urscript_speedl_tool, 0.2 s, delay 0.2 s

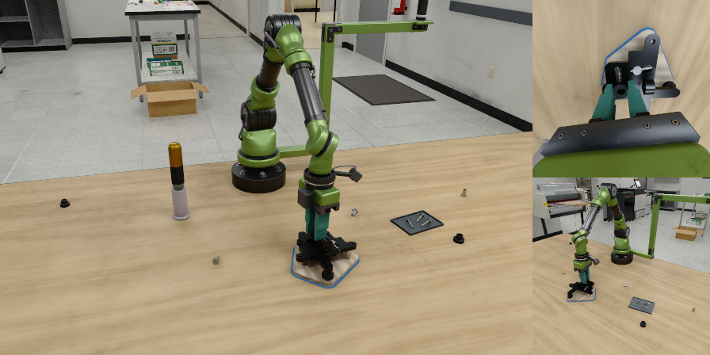R 115 577 880, -1 100 0, 48 1 -88, 25. Camera 1404, 0 45 89, 100 0 0

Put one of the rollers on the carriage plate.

speedl(in_tool([0.000, 0.001, -0.005, 0.00, 0.00, 0.00]), a=5)
rq_move(147)
